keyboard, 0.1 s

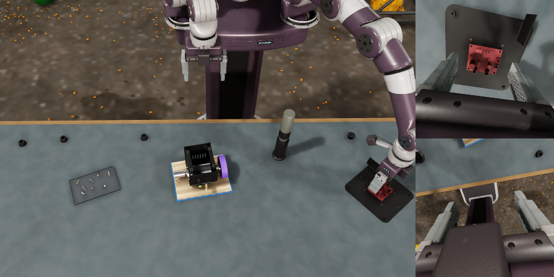R -14 797 815, 0 100 0, -100 0 -1, 94. L 532 1038 606, -1 100 2, 78 0 63, 82. Base. Camera 1101, 0 81 59, 100 1 0

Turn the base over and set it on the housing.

L> f8
